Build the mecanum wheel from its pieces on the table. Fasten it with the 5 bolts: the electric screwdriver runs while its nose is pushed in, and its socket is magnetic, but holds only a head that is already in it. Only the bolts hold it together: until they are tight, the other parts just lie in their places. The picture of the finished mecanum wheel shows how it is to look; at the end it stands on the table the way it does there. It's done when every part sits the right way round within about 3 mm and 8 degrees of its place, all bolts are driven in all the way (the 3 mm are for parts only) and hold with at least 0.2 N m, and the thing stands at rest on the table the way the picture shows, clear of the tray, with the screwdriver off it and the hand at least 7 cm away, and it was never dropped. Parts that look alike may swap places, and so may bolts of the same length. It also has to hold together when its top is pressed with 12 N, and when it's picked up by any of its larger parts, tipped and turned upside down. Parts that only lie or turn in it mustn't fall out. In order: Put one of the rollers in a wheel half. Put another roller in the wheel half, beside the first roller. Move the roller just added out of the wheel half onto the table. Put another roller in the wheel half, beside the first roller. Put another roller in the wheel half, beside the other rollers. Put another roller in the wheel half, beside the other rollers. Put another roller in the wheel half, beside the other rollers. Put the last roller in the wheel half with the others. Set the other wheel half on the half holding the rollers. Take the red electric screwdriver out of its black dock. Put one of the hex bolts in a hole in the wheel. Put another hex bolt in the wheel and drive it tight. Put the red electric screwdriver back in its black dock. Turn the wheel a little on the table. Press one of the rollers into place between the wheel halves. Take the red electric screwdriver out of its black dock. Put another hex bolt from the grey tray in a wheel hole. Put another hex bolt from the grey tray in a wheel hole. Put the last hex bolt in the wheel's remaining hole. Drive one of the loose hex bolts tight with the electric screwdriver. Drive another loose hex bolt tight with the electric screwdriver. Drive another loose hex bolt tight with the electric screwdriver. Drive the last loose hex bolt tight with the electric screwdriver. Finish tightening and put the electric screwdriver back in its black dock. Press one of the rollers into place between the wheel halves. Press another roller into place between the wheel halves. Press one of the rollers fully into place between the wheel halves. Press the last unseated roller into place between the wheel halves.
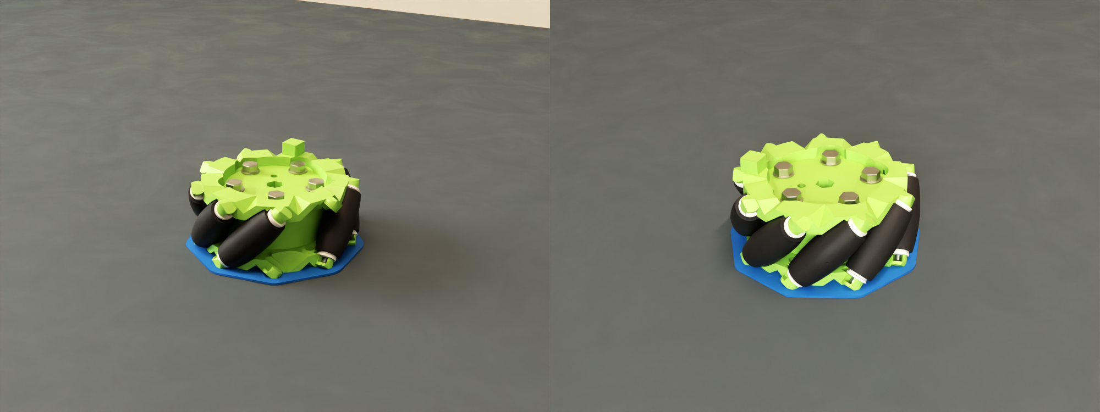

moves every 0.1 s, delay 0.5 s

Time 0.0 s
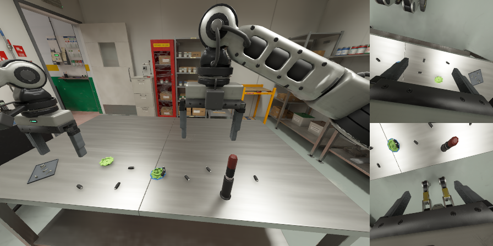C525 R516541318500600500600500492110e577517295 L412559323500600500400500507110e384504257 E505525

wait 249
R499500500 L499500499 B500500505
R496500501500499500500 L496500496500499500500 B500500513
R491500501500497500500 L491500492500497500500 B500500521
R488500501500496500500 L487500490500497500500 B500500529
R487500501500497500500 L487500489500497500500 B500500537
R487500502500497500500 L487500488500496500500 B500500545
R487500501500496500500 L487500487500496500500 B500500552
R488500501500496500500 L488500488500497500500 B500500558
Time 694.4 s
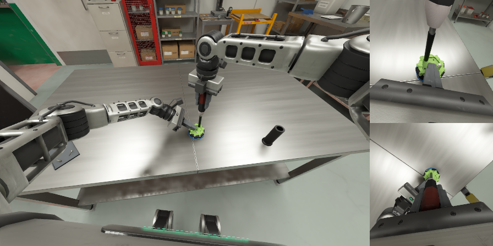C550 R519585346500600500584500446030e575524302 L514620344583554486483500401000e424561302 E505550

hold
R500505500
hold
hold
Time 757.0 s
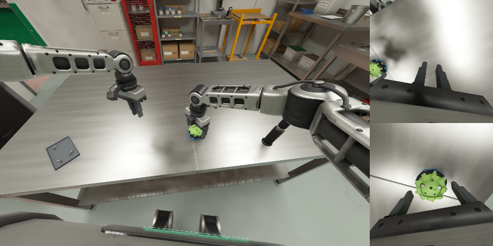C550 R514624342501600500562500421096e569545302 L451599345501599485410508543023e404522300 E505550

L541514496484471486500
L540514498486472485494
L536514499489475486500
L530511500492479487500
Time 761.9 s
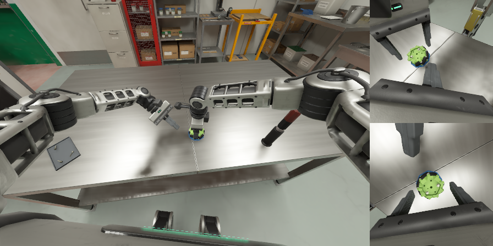C550 R515619343502599517509483598088e573538302 L493616341572560465435540436000e420553304 E505550

L500501500
hold
hold
hold
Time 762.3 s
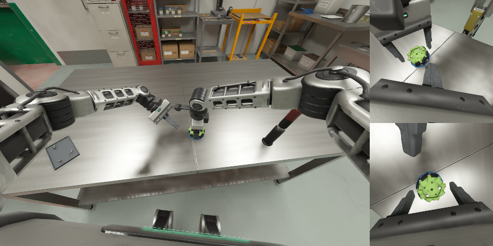C550 R515620343502598518508482598088e572537302 L493615341572560465435540436000e419552304 E505550

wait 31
R501502500
R501503500
R501504500
R500504500 L501500499
R499503500 L502502499
R500502500 L505505498
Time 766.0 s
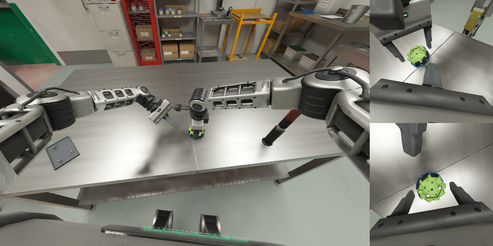C550 R515620343502598518508482598088e572537302 L493615341572560465435540436000e419552304 E505550

R500501500 L509508496
L512510494
L513511493
L513511493
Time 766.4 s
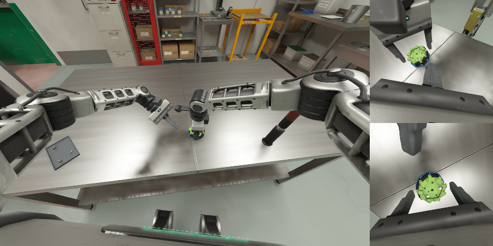C550 R515622343502598518508482598088e572538302 L493615341572560465435540436000e419552304 E505550

L513511493
L511510494
L507506496
L503503498
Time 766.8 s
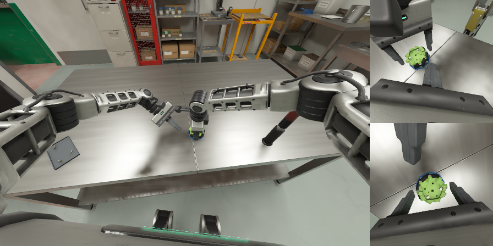C550 R515623343502598518508482598088e572539302 L497618339572560465435540436000e421554304 E505550

hold
L501501500
hold
L500500500
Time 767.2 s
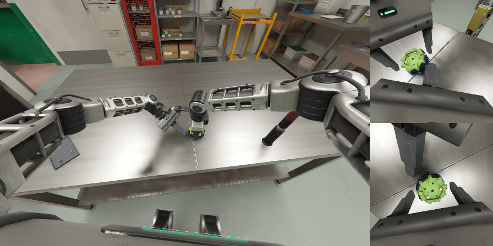C550 R515623343502598518508482598088e572539302 L502623336572560465435540436000e424557304 E505550

hold
hold
hold
hold
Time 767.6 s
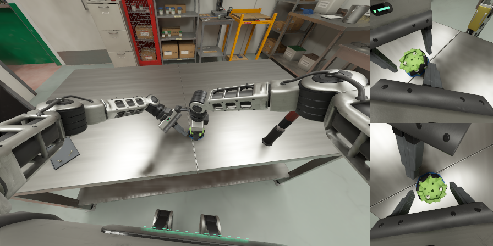C550 R515623343502598518508482598088e572539302 L503623336572560465435540436000e424558304 E505550

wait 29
L501501500
L503503500
L504504500
L504503500
L503503500
L504502501
L504502501
L503501501
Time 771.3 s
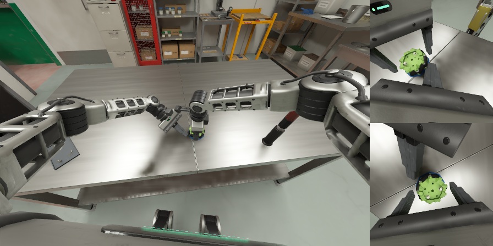C550 R515623343502598518508482598088e572539302 L503624336572560465435540436000e425558304 E505550

L502501500
L502501500
L501502499
hold
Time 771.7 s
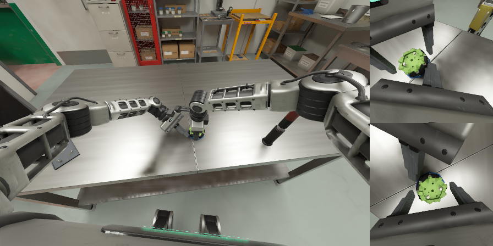C550 R515623343502598518508482598088e572539302 L505625336572560465435540436000e427559304 E505550

L500501499
L501501499
hold
hold
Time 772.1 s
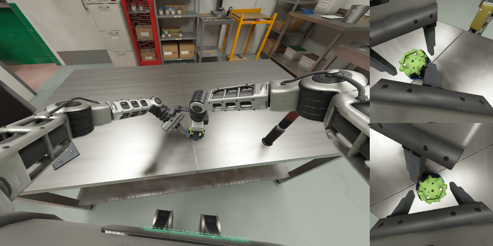C550 R515623343502598518508482598088e572539302 L506626336572560465435540436000e428560304 E505550

hold
hold
hold
hold
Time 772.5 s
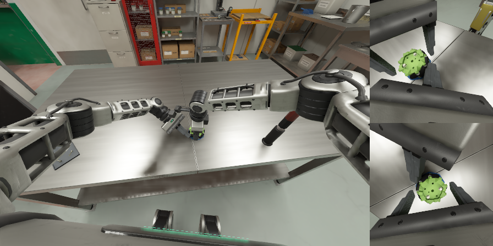C550 R515623343502598518508482598088e572539302 L506626336572560465435540436000e428560304 E505550

hold
hold
R500500501
R500500502
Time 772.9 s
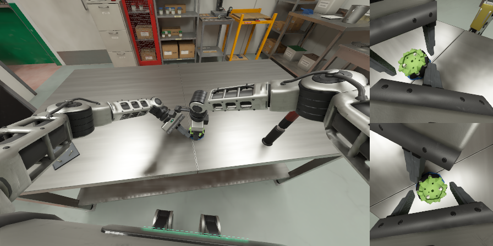C550 R515623343502598518508482598088e572539302 L506626336572560465435540436000e428560304 E505550

R499500503
R499500503499501500500
R500500503500503500500
R501500502500504500500
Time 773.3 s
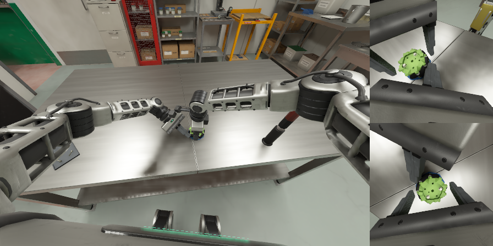C550 R515623343502598518508482598088e572539302 L506626336572560465435540436000e428560304 E505550

R500500502500504500500
R500500502500503500500
R499500503500503501500
R499499503500504501500
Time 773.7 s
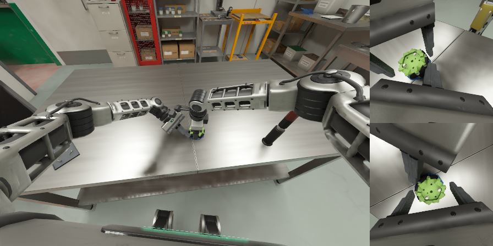C550 R514622344502598517508483598088e571539302 L506626336572560465435540436000e428560304 E505550

R499499504501504500500
R499499505501504500500
R500499505501504500500
R500498506501504500500
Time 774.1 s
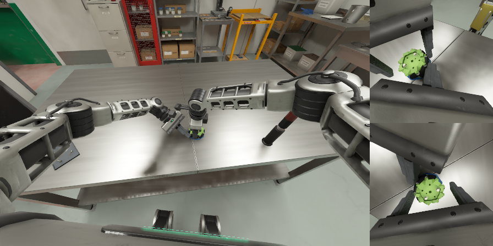C550 R515623344503598517513483598089e571539303 L506626336572560465435540436000e428560304 E505550

R499497506502504500500
R499497506502504501500
R499497507502504501500
hold
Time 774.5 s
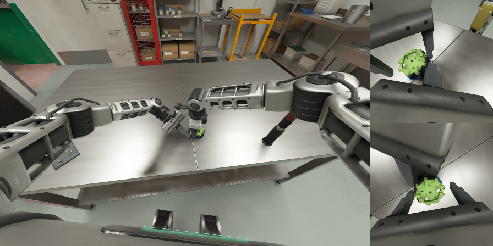C550 R515623345504599516519484597089e570540303 L506626336572560465435540436000e428560304 E505550

R499497505
R500497504
R500497504
hold
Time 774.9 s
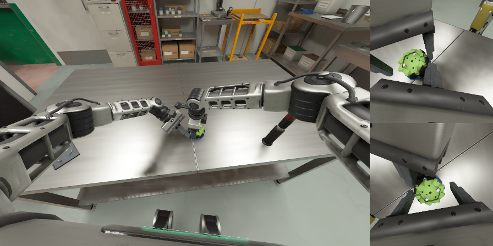C550 R514623345505599515523484596090e569540303 L506626336572560465435540436000e428560304 E505550

hold
hold
hold
hold
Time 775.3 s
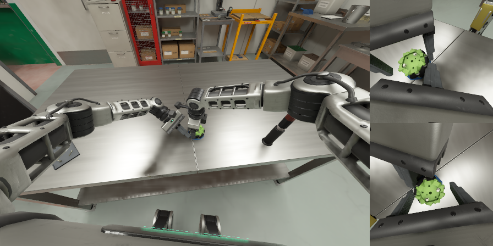C550 R514623345505599516525484596089e569540303 L506626336572560465435540436000e428560304 E505550

hold
hold
L501500499
L502500498
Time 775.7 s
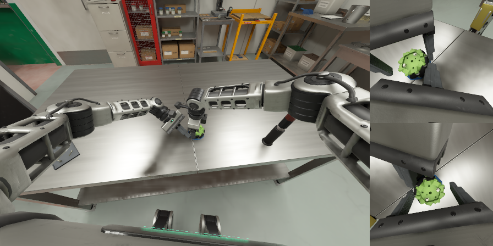C550 R514623345505599516525483595089e569540303 L506626336572560465435540436000e428560304 E505550

L502499497
L503498497
L504498498
L504498499
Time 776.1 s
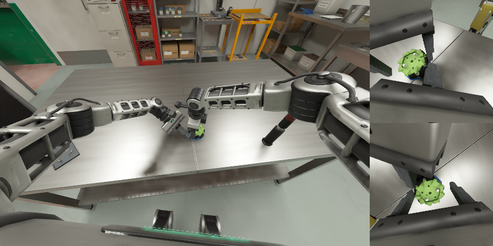C550 R514622345505599516525483595089e569540303 L506626336572560465435540436000e428560304 E505550

L504499498
L504499497
L505500497
L506500497
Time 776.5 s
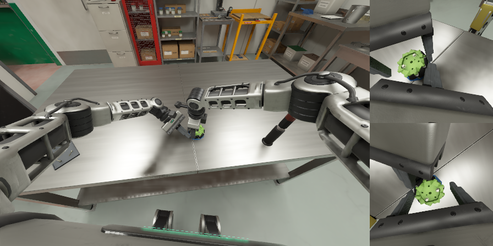C550 R514622345505599516525483595089e569540303 L507626335572560465435540436000e428560304 E505550

L506501497
L505502497
L504502498
L502501499
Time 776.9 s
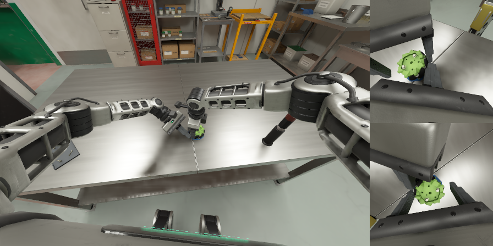C550 R514622345505599516525483595089e569540303 L507626335572561465435540435000e427560304 E505550

L501501500
L501502501
L501502501
hold
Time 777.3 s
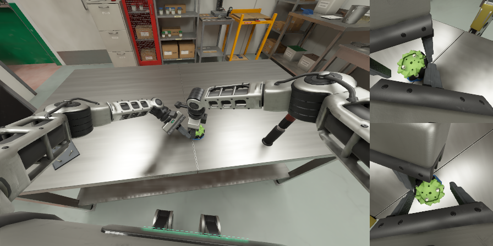C550 R514622345505599516525483595089e569540303 L507626335572560465435540435000e428560304 E505550

hold
hold
hold
hold
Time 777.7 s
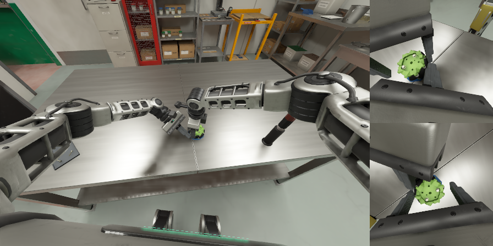C550 R514622345504599516525483595089e569540303 L507626335572560465435540436000e428560304 E505550

hold
hold
hold
hold
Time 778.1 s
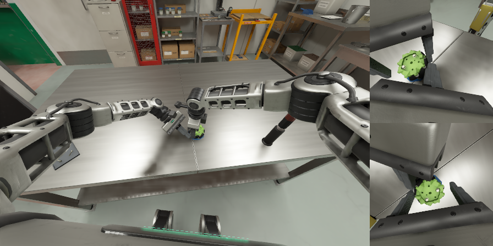C550 R514622345504599516525483595089e569540303 L507626335572560464435540436000e428560304 E505550

hold
hold
hold
hold
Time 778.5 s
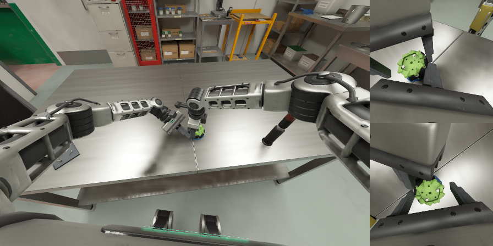C550 R514622345504599516525483595089e569540303 L507626335572560464435540436000e428560304 E505550

hold
hold
hold
hold
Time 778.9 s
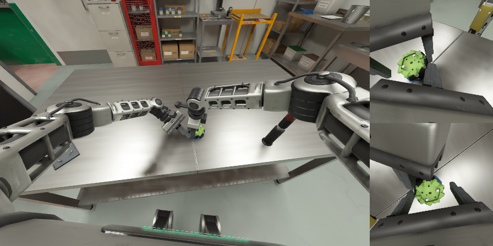C550 R514622345505599516525483595089e569540303 L507626335572560464435540436000e428560304 E505550

hold
hold
hold
hold
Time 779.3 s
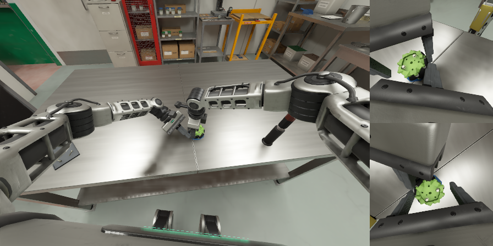C550 R514622345505599516525483595089e569540303 L507626335572560464435540436000e428560304 E505550

hold
hold
hold
hold
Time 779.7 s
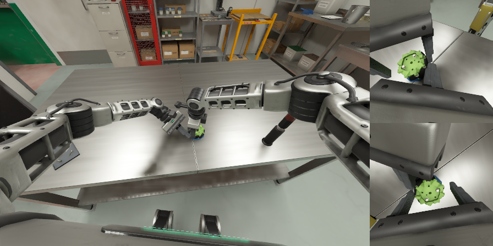C550 R514622345505599516525483595089e569540303 L507626335572560464435540436000e428560304 E505550

hold
hold
hold
hold
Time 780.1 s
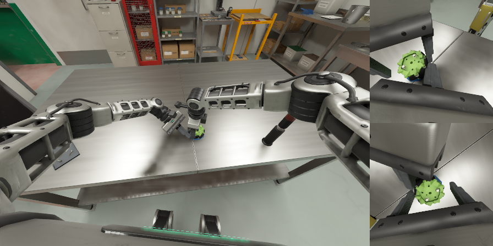C550 R514622345505599516525483595089e569540303 L507626335572560464435540436000e428560304 E505550

hold
hold
R502499502
R502499501501499500500
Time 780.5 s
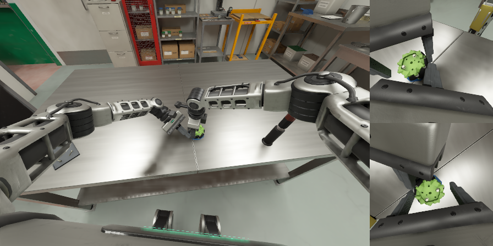C550 R514622345505599516525483595089e569540303 L507626335572560464435540436000e428560304 E505550

R503499500
hold
R502500499
R500500498
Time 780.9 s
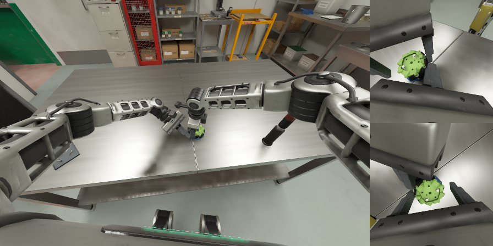C550 R514622345505599516525483595089e569540303 L507626335572560464435540436000e428560304 E505550

R499500498 L501502502
R499500498 L502502503
R500500498
R500501498 L503503503
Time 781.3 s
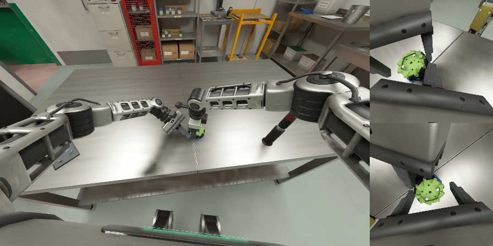C550 R515622345504598517524482595089e570540303 L507626335572560464435540436000e428560304 E505550

L502503502
L502503501
L502504502
hold
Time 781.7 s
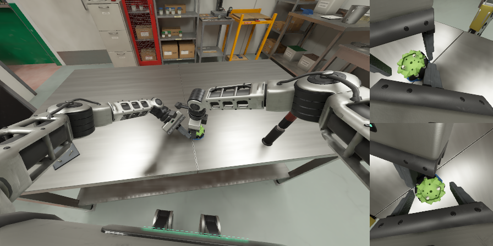C550 R515622344504598517524482595088e570540303 L507626335572560464434540436000e429560304 E505550

R500500500
L501504501
L502503501
L502503502e503497502
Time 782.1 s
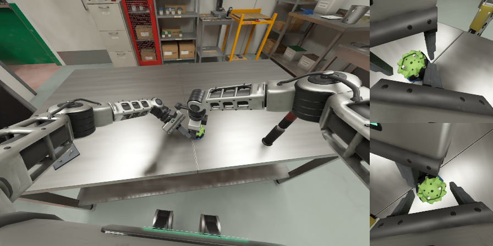C550 R515622343504598517524482595088e571540303 L507626335572560464435540436000e429560304 E505550

L502502502
L501501501
hold
L501501501
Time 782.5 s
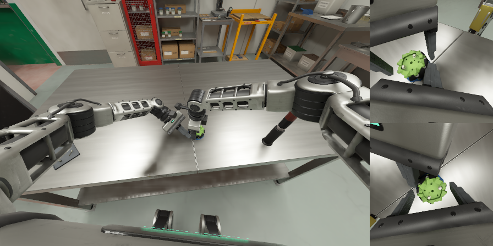C550 R514622343504598517524482595088e571540303 L507626335572559464435540436000e429561304 E505550

hold
hold
hold
hold
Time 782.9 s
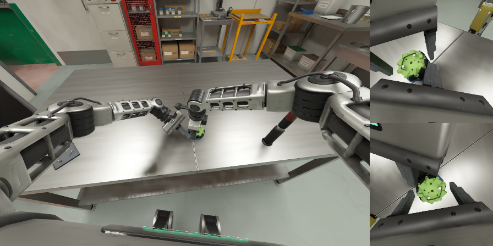C550 R515622343504598517524482595088e571540303 L507626335572560464435540436000e429560304 E505550

hold
hold
L501501501
L500500502
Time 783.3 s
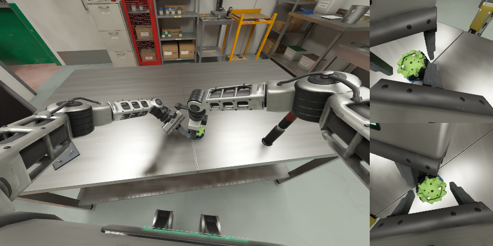C550 R514622343504598517524482595088e571540303 L507626335572560464435540436000e428560304 E505550

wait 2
L500500502
L499500502
L498499503
L497497503
L495496502
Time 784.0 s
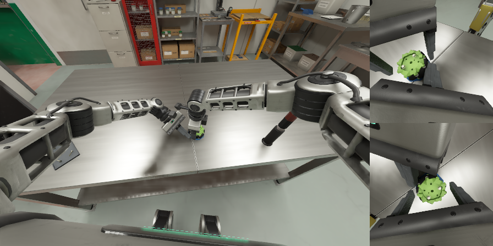C550 R514622343504598517524482595088e571540303 L507626335572560464435540436000e428560304 E505550

L493496500
L492495500
L491494500
L488492500
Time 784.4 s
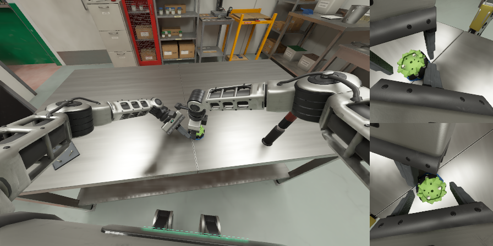C550 R514622343504598517524482595088e570540303 L506626335572560464435540436000e428559304 E505550

L486490500
L485487502
L485486503
L489490502
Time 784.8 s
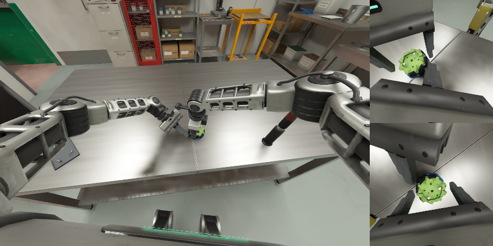C550 R514622343504598517524482595088e570540303 L503624336572560465435540436000e424558304 E505550

hold
hold
hold
hold
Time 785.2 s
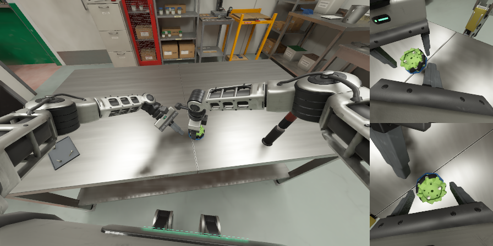C550 R514622343504598517524482595088e571540303 L498620336572560465435540436000e420555303 E505550

hold
hold
hold
hold
hold
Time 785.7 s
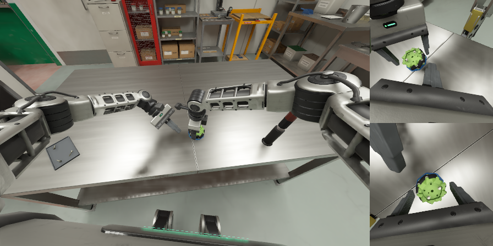C550 R514622343504598517524482595088e570540303 L495618336572560465435540436000e417554303 E505550

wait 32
L499499500
L497496501
L495491503
L489485504501499502500
L482481503501499504514
R500497500 L473479501503498509508e477473496
R500494500 L466480498505497514504
R500489500500501500500 L460483495507497519500
R501486499499503500504 L456488493508496522506
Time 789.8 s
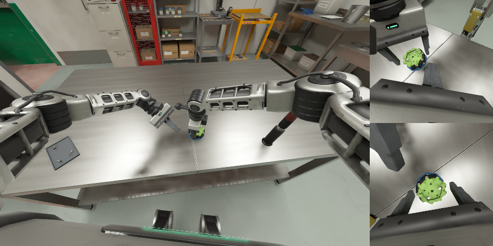C550 R514622343504598517524482595088e570540303 L494616337572560465435540436000e416553303 E505550

R502486496499508500500 L453489493509495524500e475464484
R503488493498514501500 L451489492509495524507
R504493489497522502500 L450488492509496524500
R506499487495529503503 L451489492509496524505
